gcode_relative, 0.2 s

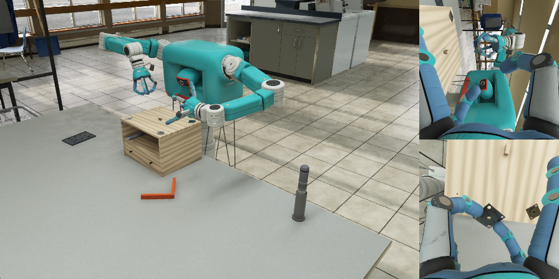R 379 4 1048, 0 40 -92, 80 -55 -24, 23, tips 0 -19 110, 86 0 116, 0 17 110, -86 0 116. L 444 302 1095, 0 -100 0, 71 0 71, 40, tips 0 27 111, 96 0 109, 0 -27 111, -96 0 108. Base. Camera 1349 1373 1588, -64 -63 -43, -70 71 0

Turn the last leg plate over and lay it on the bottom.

T1 G91 G1 X-2.8 Y-0.1 Z-2.2 A-3.0 B-1.1 C3.8 S19.7
T2 G91 G1 X0.0 Y0.0 Z0.0 A0.0 B0.0 C0.0 S40.2
